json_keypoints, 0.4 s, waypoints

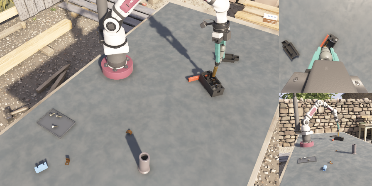R 464 -206 173, 14 -19 -97, -81 -59 0, 30. Camera -66 -1007 880, 13 67 -73, 98 -18 0
{"arm": {"points": [446.6, -183.0, 289.9, 484.3, -191.4, 173.6, 443.5, -220.9, 173.4]}}

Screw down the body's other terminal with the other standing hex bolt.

{"arm": {"points": [429.0, -231.5, 298.6, 455.5, -248.0, 182.3, 439.3, -259.8, 182.0]}}
